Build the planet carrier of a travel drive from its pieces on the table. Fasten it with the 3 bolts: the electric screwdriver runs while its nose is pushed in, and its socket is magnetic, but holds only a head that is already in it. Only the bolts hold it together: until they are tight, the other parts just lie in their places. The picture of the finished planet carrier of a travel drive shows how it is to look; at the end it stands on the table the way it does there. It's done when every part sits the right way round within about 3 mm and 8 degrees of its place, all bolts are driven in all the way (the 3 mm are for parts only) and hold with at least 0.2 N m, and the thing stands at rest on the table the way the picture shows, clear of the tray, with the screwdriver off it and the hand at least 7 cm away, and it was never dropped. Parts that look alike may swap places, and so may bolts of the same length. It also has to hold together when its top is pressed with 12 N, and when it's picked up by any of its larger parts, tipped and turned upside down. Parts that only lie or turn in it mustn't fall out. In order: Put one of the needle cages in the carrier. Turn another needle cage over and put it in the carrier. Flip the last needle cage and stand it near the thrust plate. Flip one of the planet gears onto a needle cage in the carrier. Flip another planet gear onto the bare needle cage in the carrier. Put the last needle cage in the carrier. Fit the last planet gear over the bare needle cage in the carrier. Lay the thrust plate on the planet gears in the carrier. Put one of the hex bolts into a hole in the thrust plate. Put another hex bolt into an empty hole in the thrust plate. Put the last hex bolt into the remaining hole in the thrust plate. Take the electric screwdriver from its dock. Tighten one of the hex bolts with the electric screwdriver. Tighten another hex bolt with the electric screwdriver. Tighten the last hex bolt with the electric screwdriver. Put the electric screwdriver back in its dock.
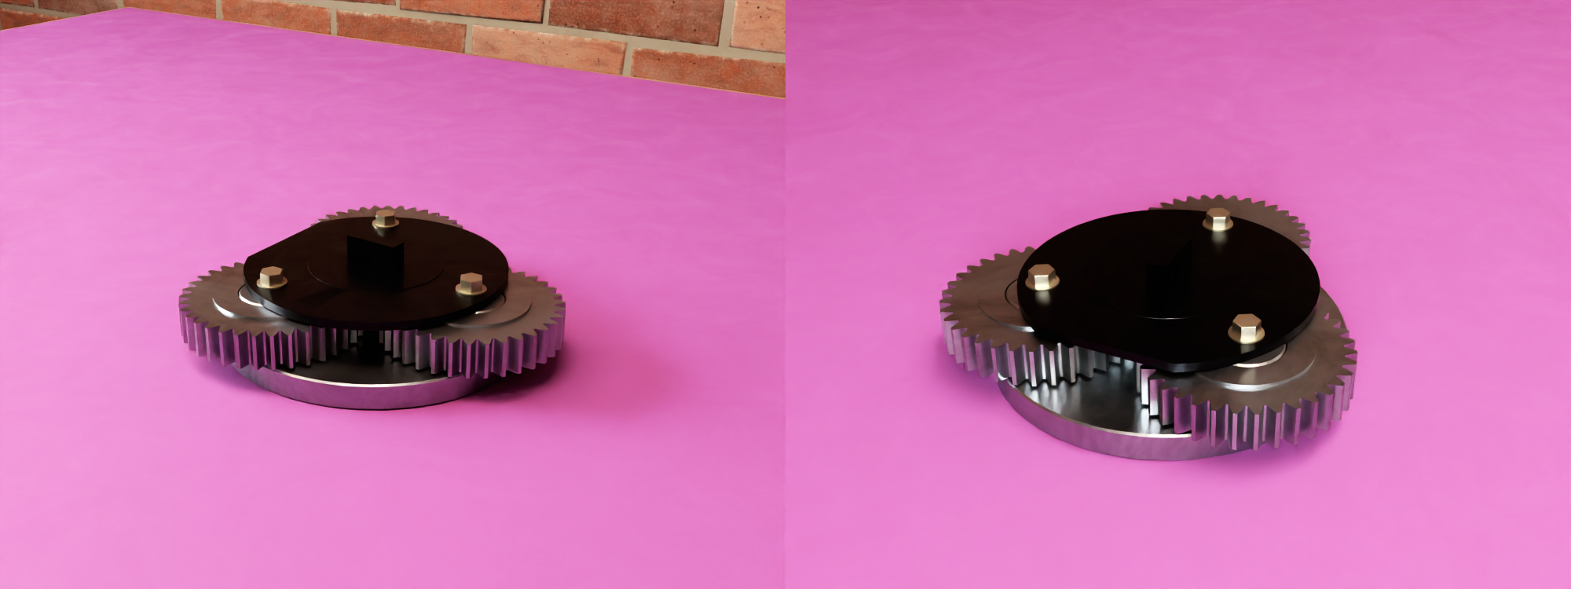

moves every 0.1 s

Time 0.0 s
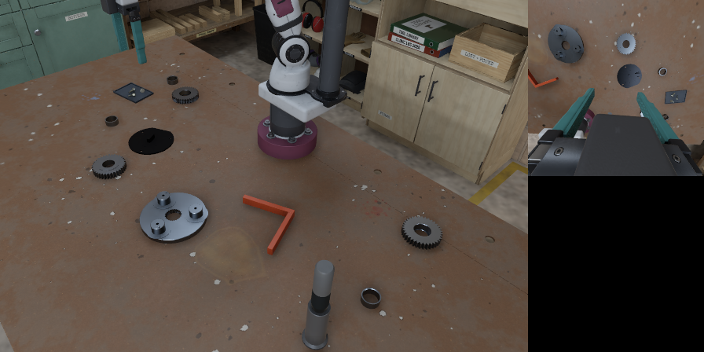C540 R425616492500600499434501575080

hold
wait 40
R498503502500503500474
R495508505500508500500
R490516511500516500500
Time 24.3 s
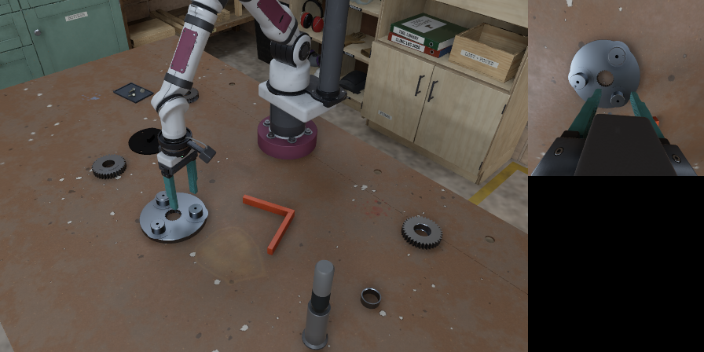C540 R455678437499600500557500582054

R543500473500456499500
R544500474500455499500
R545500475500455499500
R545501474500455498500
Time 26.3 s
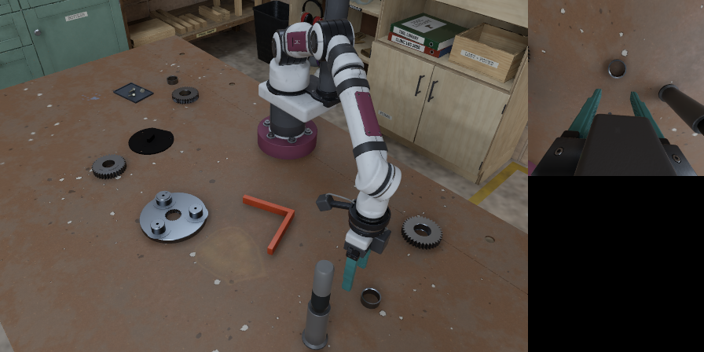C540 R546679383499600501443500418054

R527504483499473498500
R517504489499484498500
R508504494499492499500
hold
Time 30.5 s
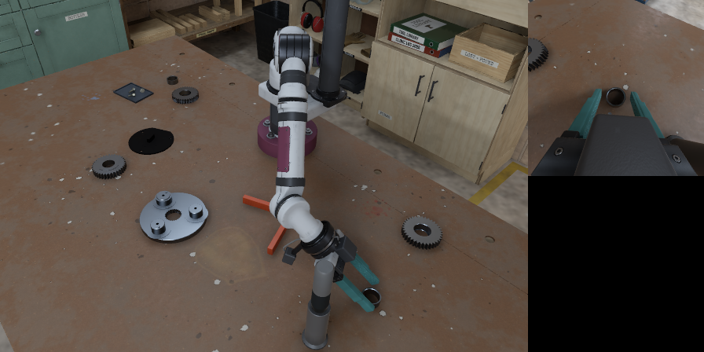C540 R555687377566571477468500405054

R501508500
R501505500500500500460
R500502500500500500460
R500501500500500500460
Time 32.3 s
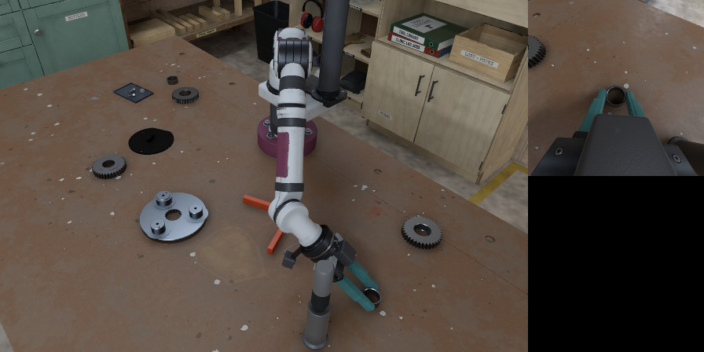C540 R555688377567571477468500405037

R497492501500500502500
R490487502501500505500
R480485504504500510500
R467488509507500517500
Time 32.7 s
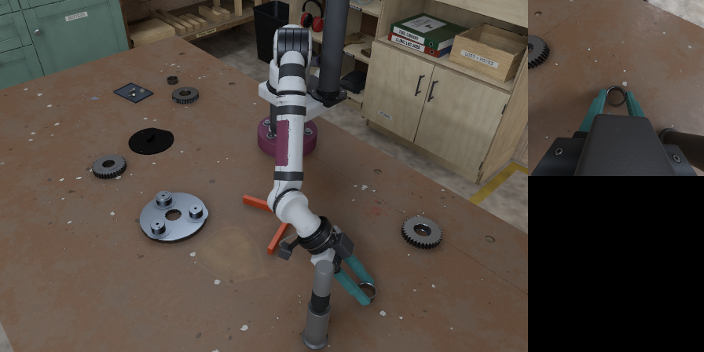C540 R551684378562576478468500405037

R455493514509500524500
R445499518511500530500
R440503520512500533500
R438503522512500535500
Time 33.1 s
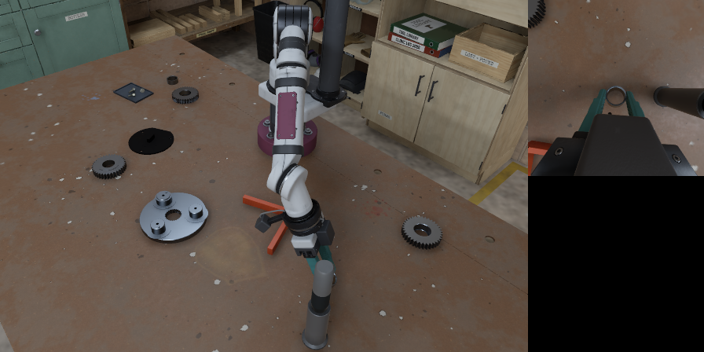C540 R534682384535593489468501405037

R438501524512500536500
R438499526512500537500
R440498530513500537500
R444499534513501537500
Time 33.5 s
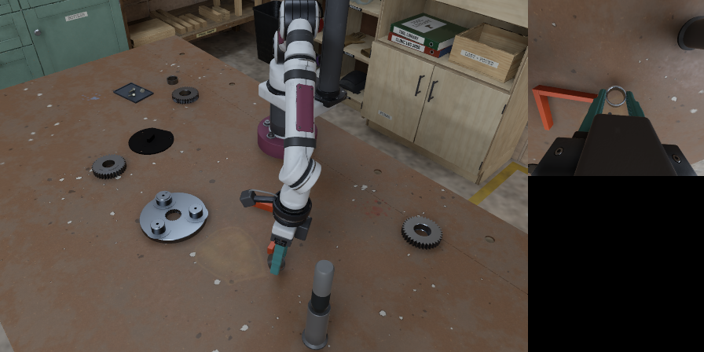C540 R506683396482598507467501406037

R449500535512501536500
R453502532511500534500
R461505527510499529500
R472508519507500521500
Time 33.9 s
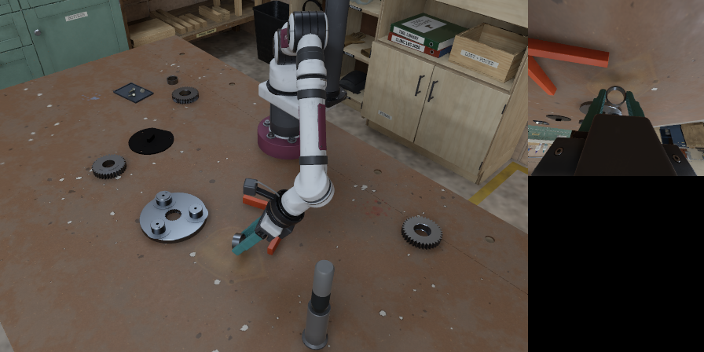C540 R488684409442579521467501406037

R483509511504500512500
R493509505502500506500
R498507502
R500505501
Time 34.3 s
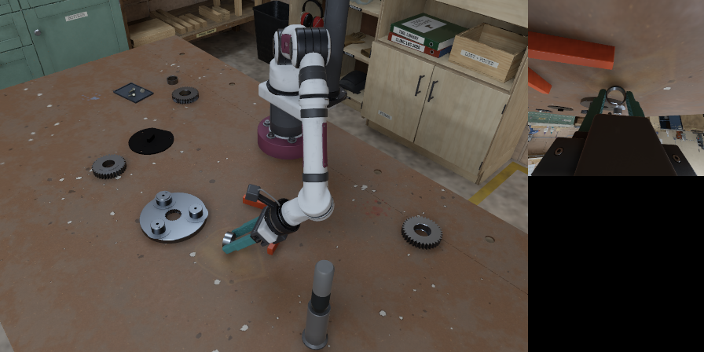C540 R483688412433570525466501406037

R500502501500500499514
R500503501500500499509
hold
hold
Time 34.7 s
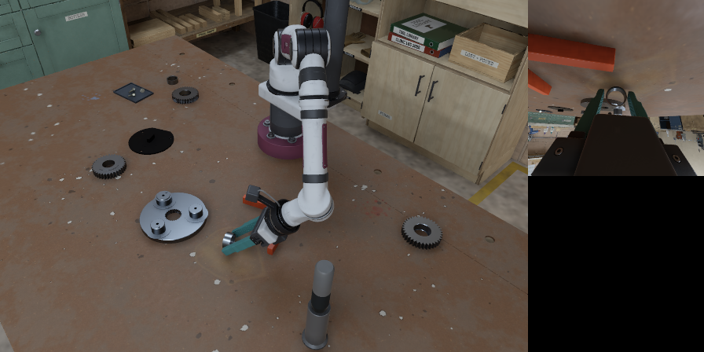C540 R483688412433571525466501406046

R500500500
hold
R500499500499500498500
R500499500498500495500
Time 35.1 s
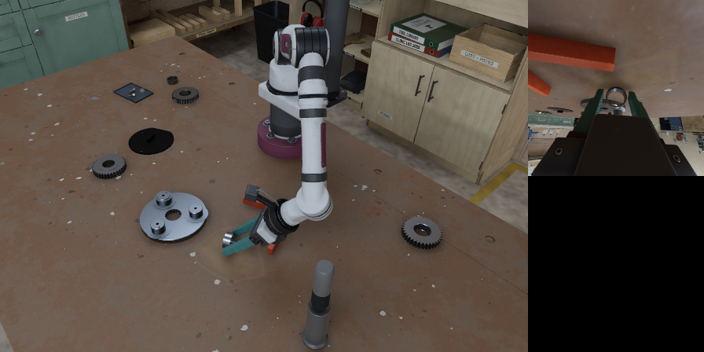C540 R483688412434571524466501406046

R500499500496500489500
R500499500494500482500
R500499499492500475500
R501499500490500470500
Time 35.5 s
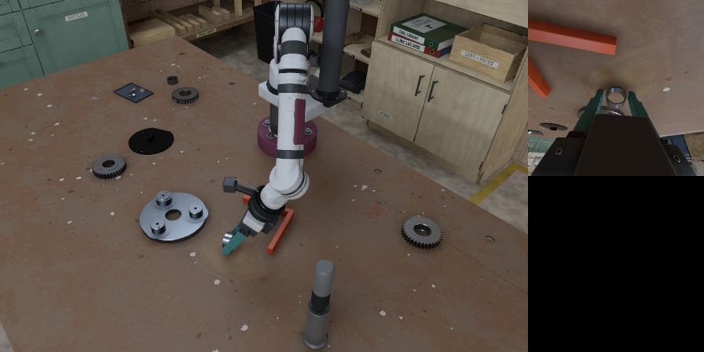C540 R484688412458589516467501406046

R500499500489500467500
R499498500489500467500
R498498500489501468500
R499499500489501469500
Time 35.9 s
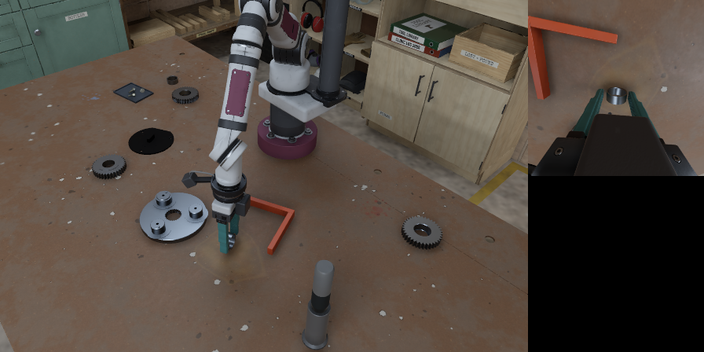C540 R483687412501600501467501406046

R499500500489500469500
R500500499489500469500
R501500499489500469500
R502501499489500470500
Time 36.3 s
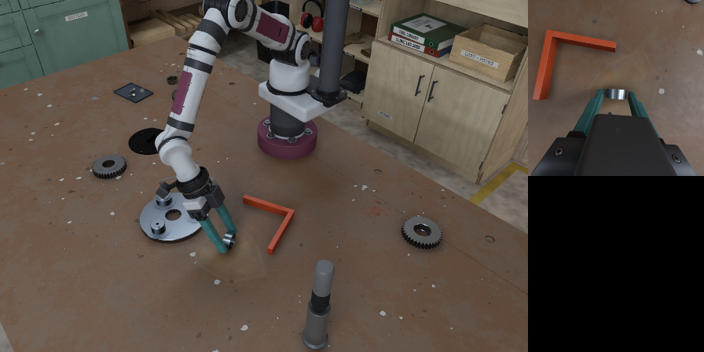C540 R483687412543589486467501406046

R501501500490500473500
R500500500492500479500
R500500500494500485500
R501501500497500491500
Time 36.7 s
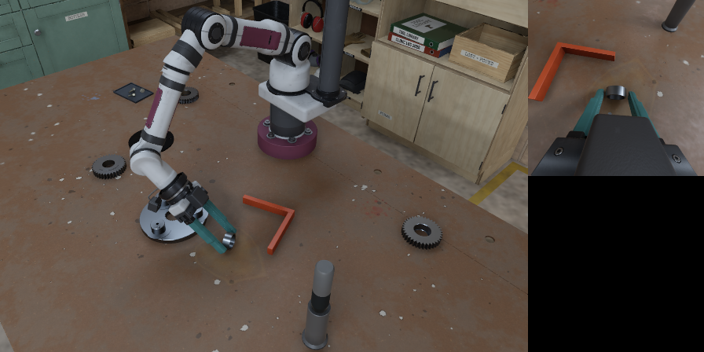C540 R482687412564574477467500406046

R501501501498500495460
R500501501499500498460
R500500500500500500460
R500500500500500501490
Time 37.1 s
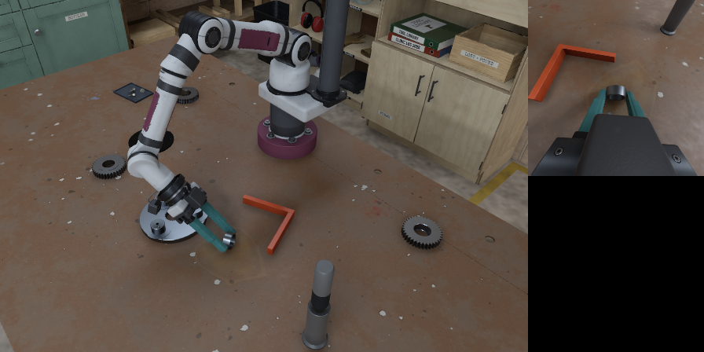C540 R483687412567571476467500406037

R500500500500500500490
R500500500500500500490
hold
hold
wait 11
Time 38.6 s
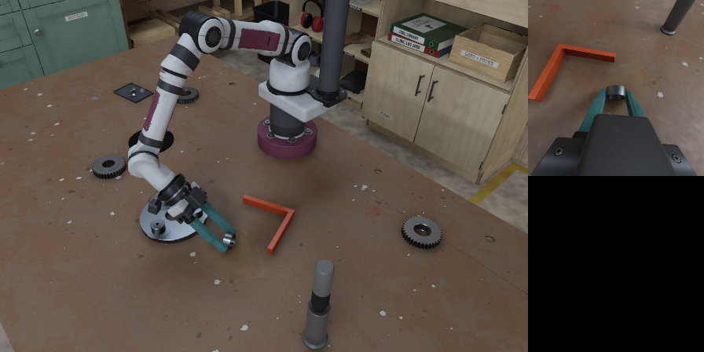C540 R483687412567571476467500406037

R500498500
R499496500
R497491500502500502500
R495487499504501505500
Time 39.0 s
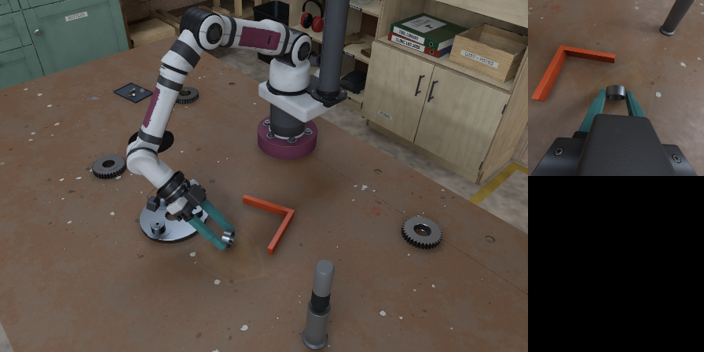C540 R482685412566571477467500406037

R489486498507501512500
R482488497511501519500
R476490497515502525500
R473493499518503530500
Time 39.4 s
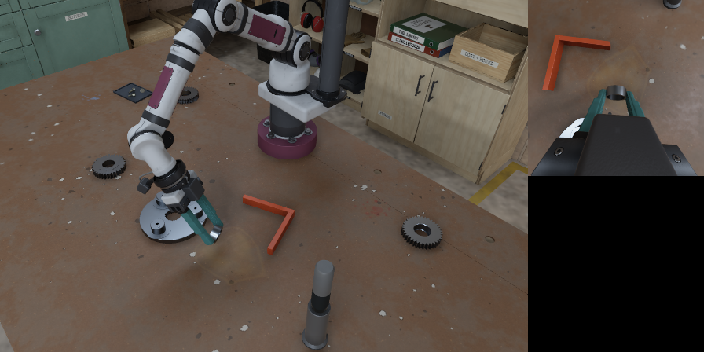C540 R474680411542590490463507407037

R472494504519504533500
R474495510518504534500
R478495516517504535500
R481494522517504536500
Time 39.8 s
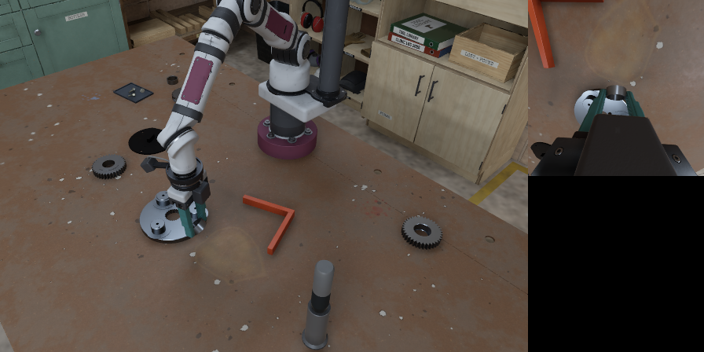C540 R465678416496599513453510412037

R485493529517504536500
R490494534516504535500
R495495534514503532500
R498497532512503528500
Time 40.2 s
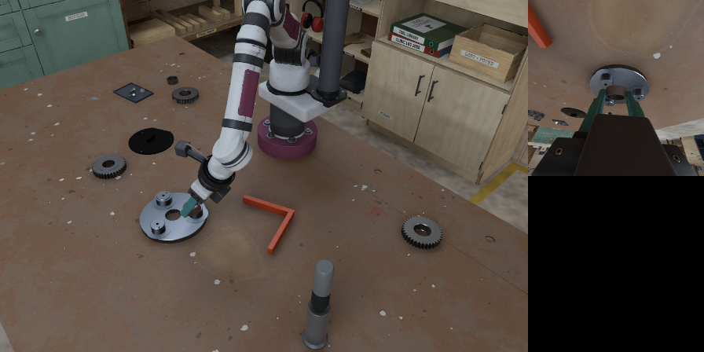C540 R461676429454583533446504416037

R500500525509502521500
R501504516506501513500
R501505508504501507500
R501505503
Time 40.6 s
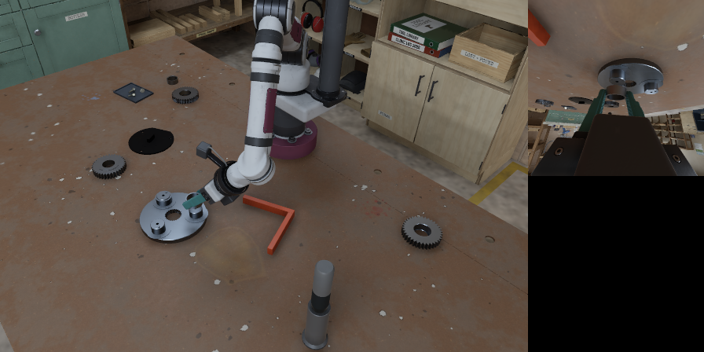C540 R461677435442571540444501417037

R501503501
hold
hold
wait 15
R500501499
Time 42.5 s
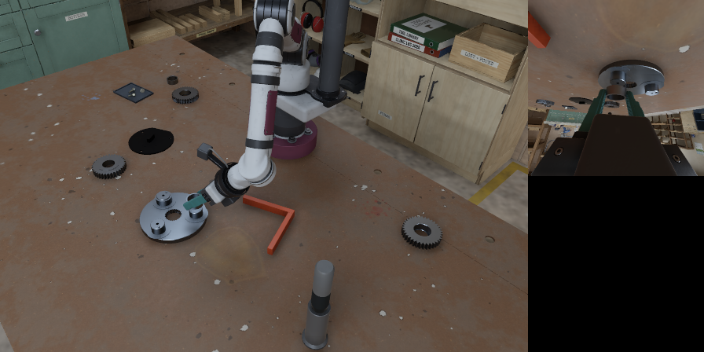C540 R462678435442571540444501417037

R500502499
R500504500
R500505500
R500505499
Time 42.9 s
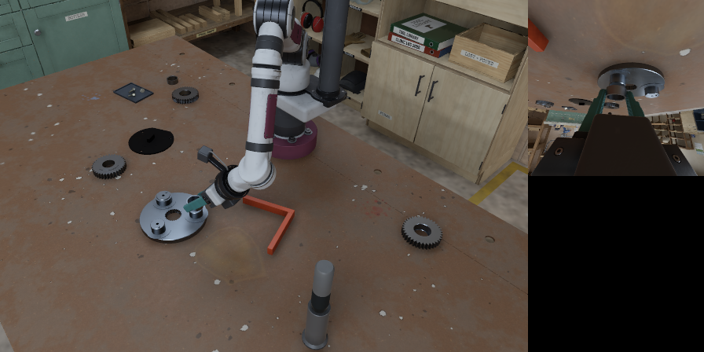C540 R462680435442570540444501417037

R499504499
R499505499
R499505499
R500505499
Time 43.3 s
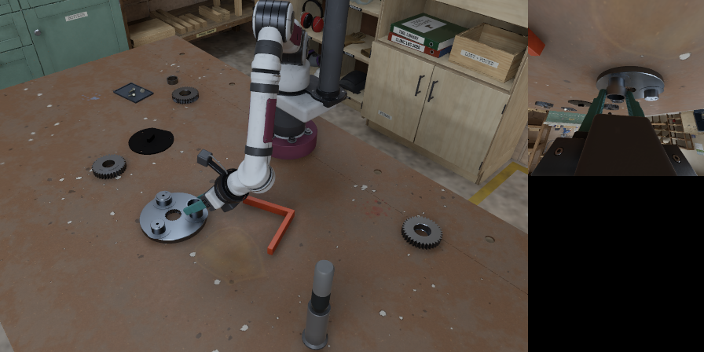C540 R461682435442570541444501417037

R500506499
R499507500
R499505499
R499505500
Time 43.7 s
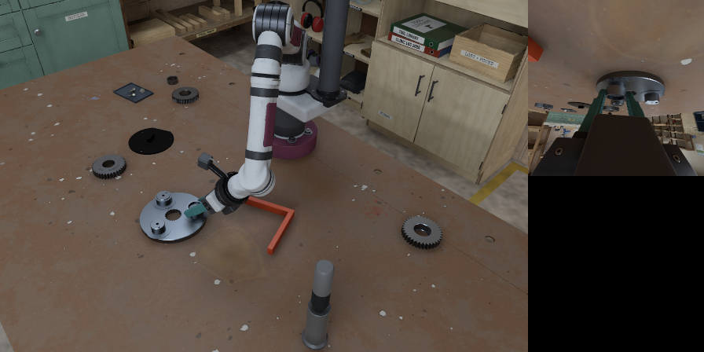C540 R462684435442571541444501417037

R500506500
R500506500
R500505500
R500503500
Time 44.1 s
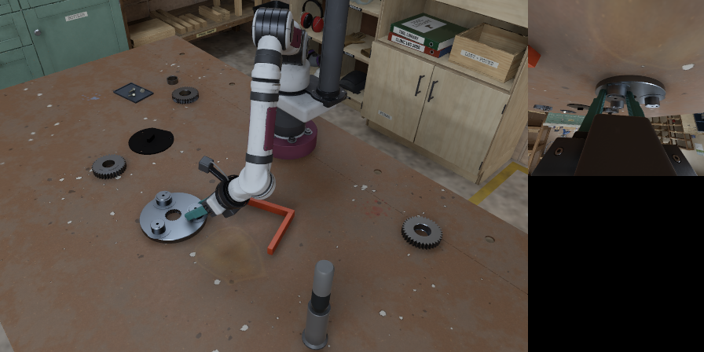C540 R462686435442570540444501417037

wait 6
R500502500500500500514
R500502500500500500510
hold
hold
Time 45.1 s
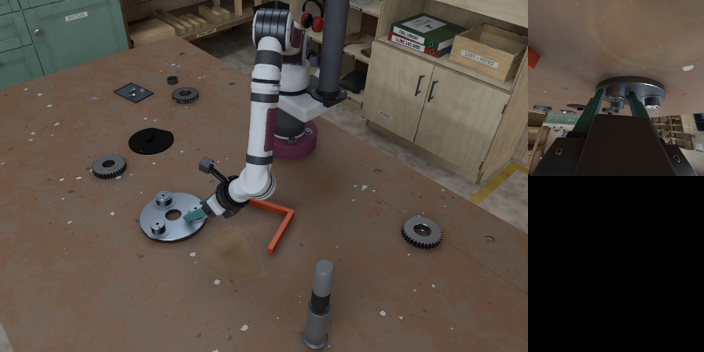C540 R462687435442570540444501417047

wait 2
R500499500
R500496501
R500491501
R500484500
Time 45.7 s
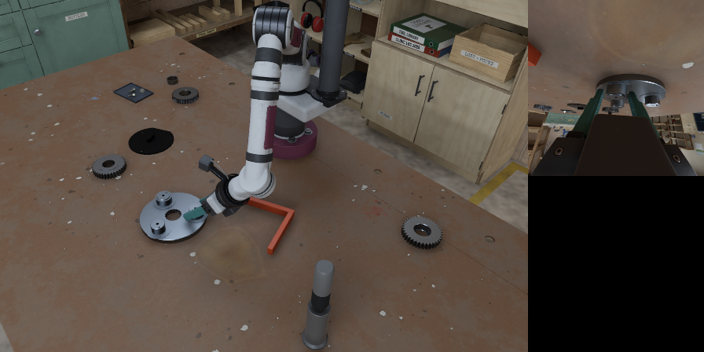C540 R462685435442570540444501417047

R500480499
R500482499
R500488500
R500494500500500500500
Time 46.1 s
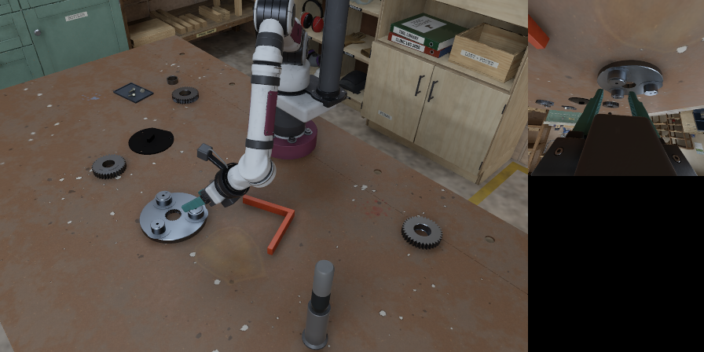C540 R462678435442571540444501417047

hold
hold
hold
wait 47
R500500500500500500507
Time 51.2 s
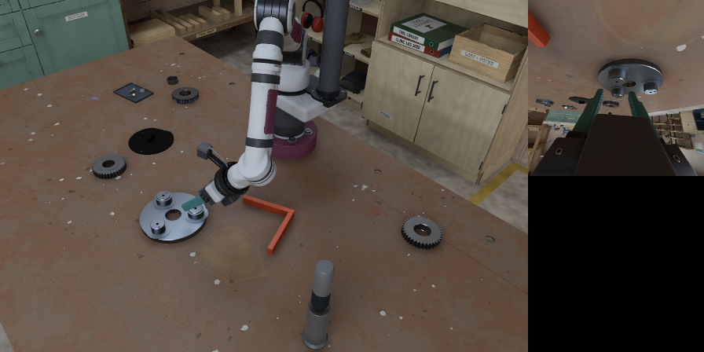C540 R462677434442571540444501417047

R497500504499501500500
R494499510497503500500
R489499520494506500500
R484499529491509500500
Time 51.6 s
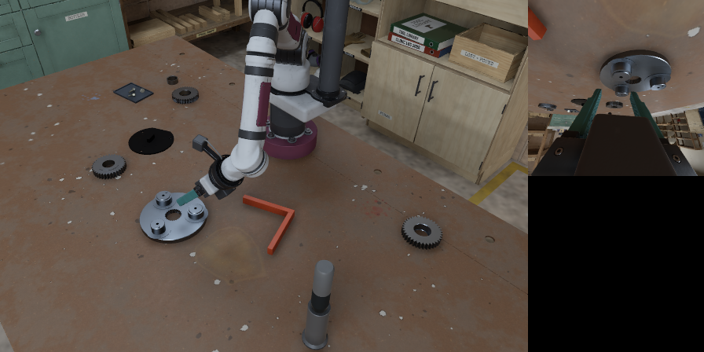C540 R459677439443572539441497420054

R479500539488511500500
R476500546487513500500
R475501549487514500500
R476501548487514500500
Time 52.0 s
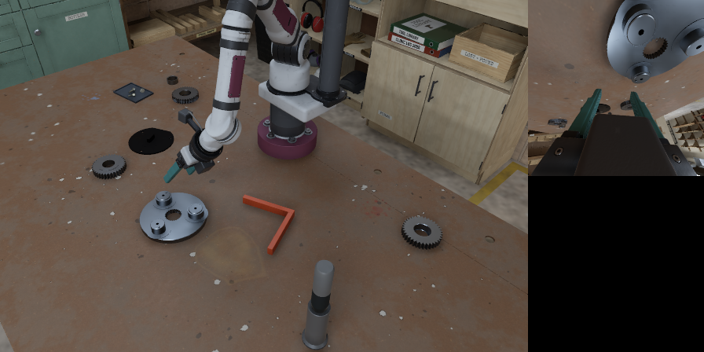C540 R450677456450579535428484433054

R478501548488515500500
R479501548489515500500
R479501549489515500500
R479502550489514500500
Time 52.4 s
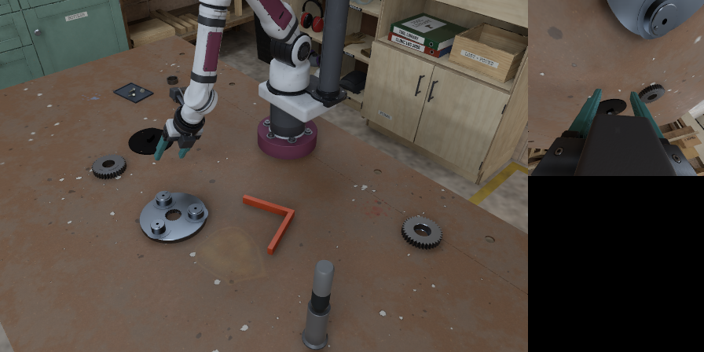C540 R441678476457585530416474453054

R479502551490515499500
R480501552491515499500
R481501554491515499500
R482501554491515499500
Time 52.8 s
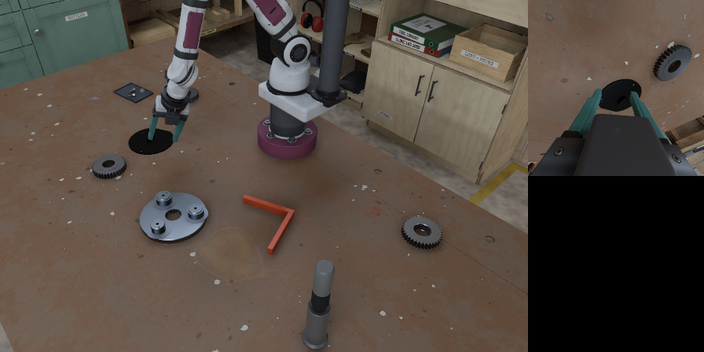C540 R432679500466591523407471479054

R483500554492515499500
R485499553493515499500
R487498551493515498500
R489499550493515498500
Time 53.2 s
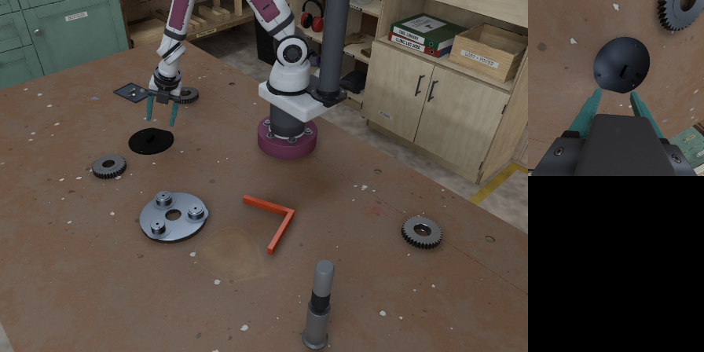C540 R427679521473595518404472502054

R490499549494515498500
R490499548494514498500
R490500549494514497500
R490501551494515497500
